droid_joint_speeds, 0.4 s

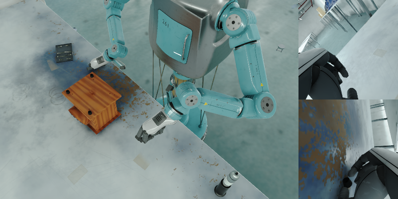R joints 20 47 -65 108 -15 -95 68, 350 -357 2, -11 -59 -80, 97 -24 5, 15, tips 17 26 106, 17 68 108, 6 44 74. L joints 33 50 -25 119 38 -73 30, 513 271 237, 16 -3 -99, -97 16 -16, 15, tips 17 -26 106, 18 -68 108, 6 -44 74. Torso joints 346. Base. Camera 802 579 1042, -40 -44 -80, -74 67 1

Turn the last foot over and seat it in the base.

[0.07, -0.19, -0.10, -0.20, -0.17, -0.26, -0.17, 0.84, 0.000, 0.000, 0.000, 0.000, 0.000, 0.000, 0.000, 0.000, 0.000, 0.00, 0.00, 0.00, 0.00, 0.00, 0.00, 0.00, 0.83, 0.000, 0.000, 0.000, 0.000, 0.000, 0.000, 0.000, 0.000, 0.000, 0.000, 0.000, 0.000, 0.000]
